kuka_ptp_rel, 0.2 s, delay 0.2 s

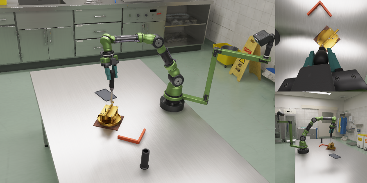R joints 54 26 4 65 -26 118 -152, 319 -315 293, 12 25 -96, 89 -46 -1, 38. Camera 1715 333 1079, -82 -28 -50, -36 93 7

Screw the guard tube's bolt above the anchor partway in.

PTP_REL {A1 -0.05, A2 -0.06, A3 0.01, A4 0.16, A5 0.10, A6 -0.17, A7 0.13}
GRIP(0.0)
